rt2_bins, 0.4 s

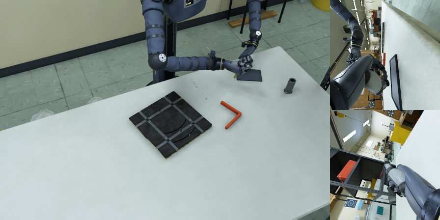R 544 32 250, 30 90 31, 95 -25 -20, 0, tips 54 100 78, 22 35 62, 5 30 59, -11 27 54, -27 39 71. L 457 166 33, 71 -32 -62, 23 95 -22, 0, tips 18 -40 106, 20 -52 108, 7 -44 68, -10 -41 60, -22 -41 55. Base. Camera 1246 -1119 1369, -49 41 -77, 64 77 0

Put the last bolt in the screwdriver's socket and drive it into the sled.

0 147 195 113 143 146 130 255 128 128 128 128 128 128 128 128 128 128 128 128 128 128 128 134 130 125 145 100 79 255 128 128 128 128 128 128 128 128 128 128 128 128 128 128 128 128 128 128
